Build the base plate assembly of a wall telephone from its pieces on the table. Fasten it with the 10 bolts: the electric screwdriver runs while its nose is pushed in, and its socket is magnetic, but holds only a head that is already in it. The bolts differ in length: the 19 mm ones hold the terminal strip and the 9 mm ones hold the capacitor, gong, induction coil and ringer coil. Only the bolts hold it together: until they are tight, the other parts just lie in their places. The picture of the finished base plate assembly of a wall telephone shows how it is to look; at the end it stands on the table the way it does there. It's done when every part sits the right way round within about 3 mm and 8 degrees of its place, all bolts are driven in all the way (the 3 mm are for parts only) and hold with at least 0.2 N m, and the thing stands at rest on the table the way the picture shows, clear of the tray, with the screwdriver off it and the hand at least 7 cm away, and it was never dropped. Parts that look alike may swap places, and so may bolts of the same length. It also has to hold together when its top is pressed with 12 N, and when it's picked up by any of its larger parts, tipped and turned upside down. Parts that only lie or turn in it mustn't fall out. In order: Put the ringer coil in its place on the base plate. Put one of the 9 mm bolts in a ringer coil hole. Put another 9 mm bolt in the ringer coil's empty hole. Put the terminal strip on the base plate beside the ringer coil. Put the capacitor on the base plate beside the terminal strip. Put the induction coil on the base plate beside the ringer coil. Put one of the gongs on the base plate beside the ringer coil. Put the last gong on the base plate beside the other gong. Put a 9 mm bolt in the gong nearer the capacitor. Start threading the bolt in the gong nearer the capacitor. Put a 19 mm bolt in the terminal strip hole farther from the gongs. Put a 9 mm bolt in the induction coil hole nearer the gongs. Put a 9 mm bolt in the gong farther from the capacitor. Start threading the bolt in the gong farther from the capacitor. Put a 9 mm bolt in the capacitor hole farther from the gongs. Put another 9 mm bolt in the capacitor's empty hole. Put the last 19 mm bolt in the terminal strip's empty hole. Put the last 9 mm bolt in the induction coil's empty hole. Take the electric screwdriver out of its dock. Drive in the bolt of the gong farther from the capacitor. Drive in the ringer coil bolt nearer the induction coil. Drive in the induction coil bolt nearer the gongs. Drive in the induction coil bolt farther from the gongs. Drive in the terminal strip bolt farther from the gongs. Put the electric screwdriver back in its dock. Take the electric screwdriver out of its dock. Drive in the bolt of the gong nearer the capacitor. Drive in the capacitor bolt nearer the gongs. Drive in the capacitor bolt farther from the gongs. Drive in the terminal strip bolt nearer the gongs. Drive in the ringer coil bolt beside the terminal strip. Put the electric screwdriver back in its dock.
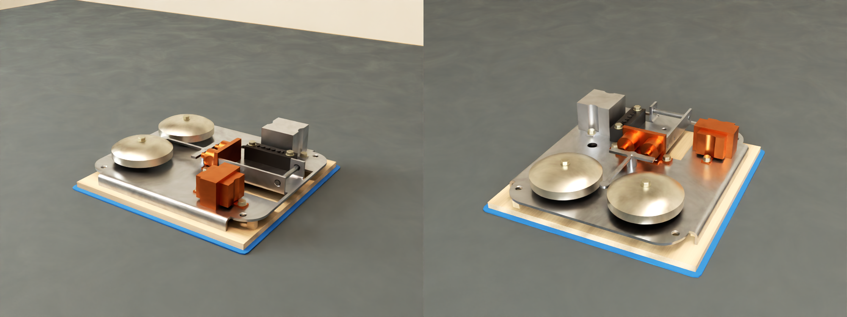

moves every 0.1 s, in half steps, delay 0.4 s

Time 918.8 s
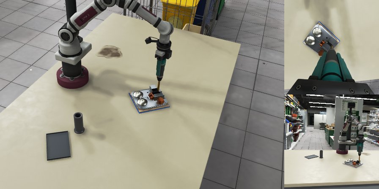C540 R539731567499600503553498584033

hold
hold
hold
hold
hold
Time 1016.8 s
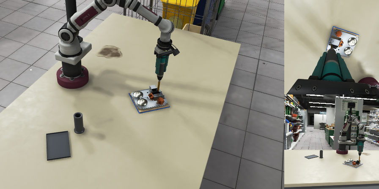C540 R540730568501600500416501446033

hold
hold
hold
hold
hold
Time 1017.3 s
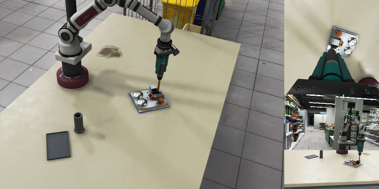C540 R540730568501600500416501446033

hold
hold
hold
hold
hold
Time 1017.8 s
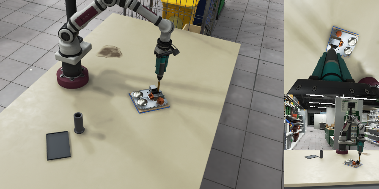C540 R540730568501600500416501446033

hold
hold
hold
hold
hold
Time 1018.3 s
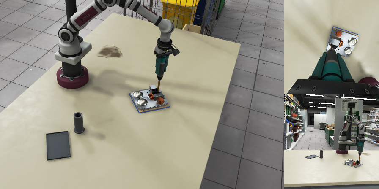C540 R540730568501600500416501446033

hold
hold
hold
hold
hold
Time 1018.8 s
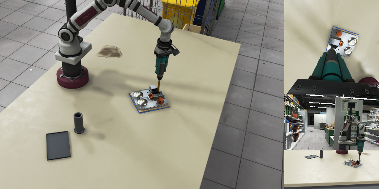C540 R540730568501600500416501446033

hold
hold
hold
hold
hold
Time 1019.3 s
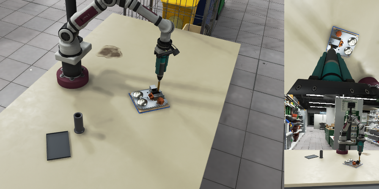C540 R540730568501600500416501446033

hold
hold
hold
hold
hold
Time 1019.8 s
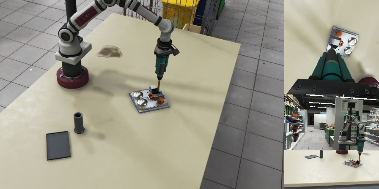C540 R540730568501600500416501446033

hold
hold
hold
hold
hold
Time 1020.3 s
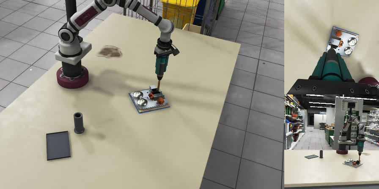C540 R540730568501600500416501446033

hold
hold
R498500501500500500514
R497500499500500500507
R500500500
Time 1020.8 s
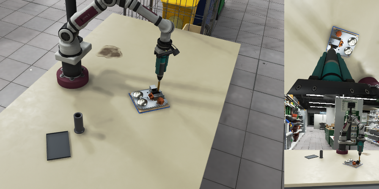C540 R540730568501600500416501446033

hold
hold
hold
hold
hold
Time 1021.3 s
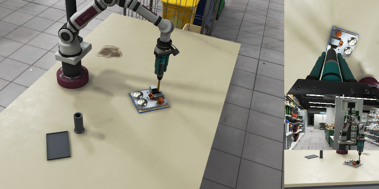C540 R540730568501600500416501446040

hold
hold
R500502500500510500500
R500502500498546501500
R500502500498584501500
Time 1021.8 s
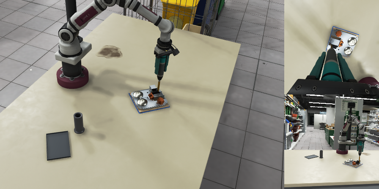C540 R540730568501600500416501446040

R500502500500600500500
R500500500500602500500
R500500500500600500500
R501502502500600500500
R500502500501602502500
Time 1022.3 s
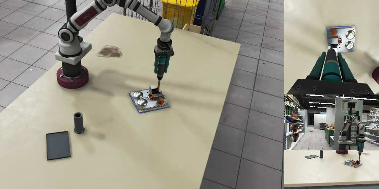C540 R540730568501600499401501487040

R500502500501602502500
R500502500498602501500
R500500500498602501500
R500502500500600500500
R500502500500600500500
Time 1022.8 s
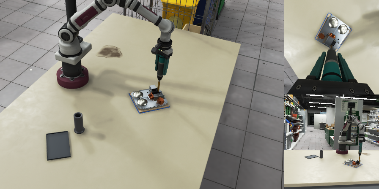C540 R540730568499600499433500574040

R498502501500602500500
R498502501500602500500
R500502500500602500500
R500502500500602500500
R500502500500600500500
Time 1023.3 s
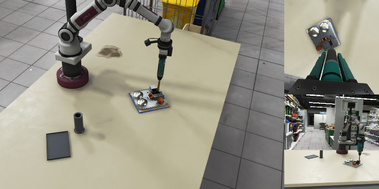C540 R540730568498600499523501597040

R500500500500600500500
R502500499500602500500
R501502497500602500500
R499502498500600500500
R498500501500600500500
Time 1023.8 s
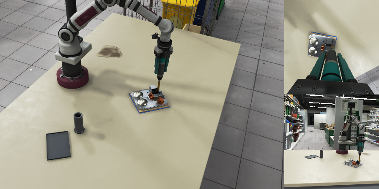C540 R540730568498600501593501536040

R498500501500602500500
R500500500500602500500
R500502500500600500500
R500502500500600500500
R500500500500602500500
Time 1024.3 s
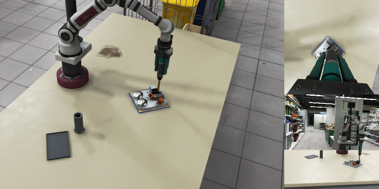C540 R539730568499600502582502443040

R500500500500592500500
R500502500500554500500
hold
R500502500498502501500
hold
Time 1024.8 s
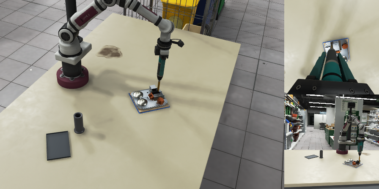C540 R539730568501600502501502400040

hold
hold
hold
R500502500500498500460
hold
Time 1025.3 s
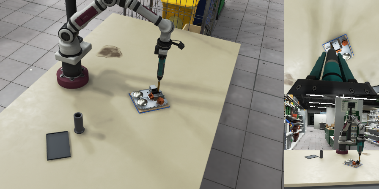C540 R539730568501600501485501401040

hold
R499500498500500500500
hold
R500502500
hold
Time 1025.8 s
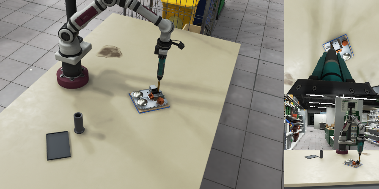C540 R539730568501600501485501401033

hold
hold
hold
hold
R500500500500476500500
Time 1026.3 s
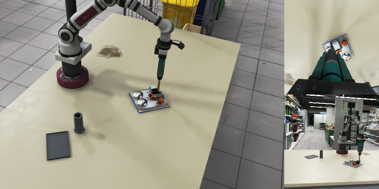C540 R539730568501600501485501401033

R500502500500436500500
R500502500500408500500
R502500499500398500500
R502500499500398500500
R502500499500400500500
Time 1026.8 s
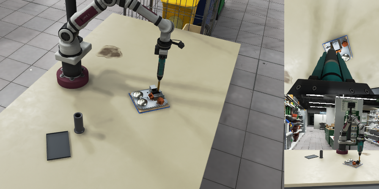C540 R539730568501600501499501400033

R500500500502398499500
R500500500502398499500
R500500500500398500500
R500500500500400500500
R500500500500400500500
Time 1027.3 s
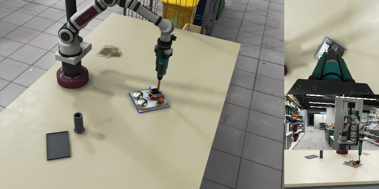C540 R539730568499600502581502442033

R500502500501398502500
R500502500501398502500
R500502500500400500500
R498502501500400500500
R500502500501398502500
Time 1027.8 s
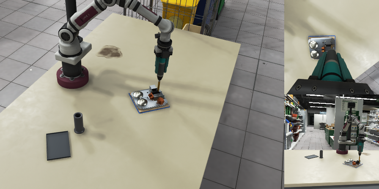C540 R540730568498600501594501535033

R500502500501398502500
R500502500500398500500
R498500501500398500500
R500500500498398501500
R500500500498398501500
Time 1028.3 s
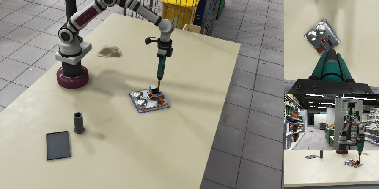C540 R540730568498600500524501597033

R500500500500398500500
R500500500500400500500
R500502500500400500500
R499502498500398500500
R499502498500398500500
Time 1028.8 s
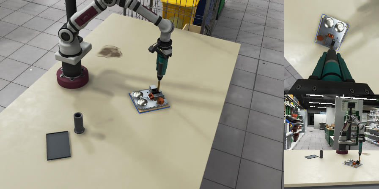C540 R540730568500600499433501574033

R500502500500398500500
R500502500498398501500
R500502500500422500500
R499502498500464500500
hold
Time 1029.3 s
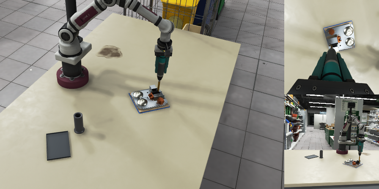C540 R540730568501600500401501487033

R500502500
hold
hold
hold
hold
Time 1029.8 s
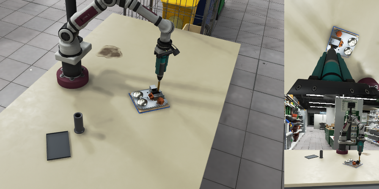C540 R540730568501600501417501444033

hold
hold
hold
hold
hold
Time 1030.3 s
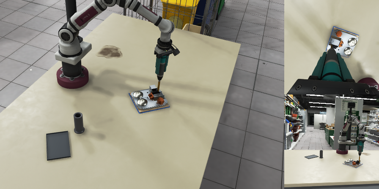C540 R540730568501600500417501444033

R500502500500500500514
R500502500500500500507
hold
hold
hold
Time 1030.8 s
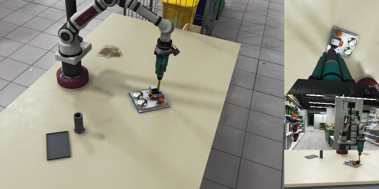C540 R540730568501600500417501444033

hold
hold
hold
hold
hold
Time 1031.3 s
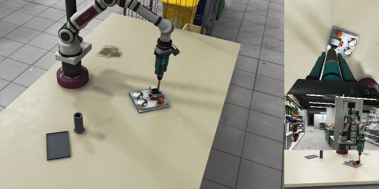C540 R540730568501600500417501444040

hold
hold
R500502500500528500500
R500500500498570501500
R500500500498596501500
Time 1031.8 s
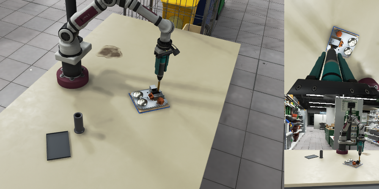C540 R540730568501600500417501444040

R500502500500604500500
R500502500500604500500
R500500500500602500500
R500502500500602500500
R500502500500602500500
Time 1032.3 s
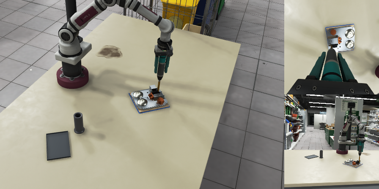C540 R540730568501600499401501484040

R500500500500602500500
R500500500501602502500
R500502500501602502500
R500502500498602501500
R498502501498602501500
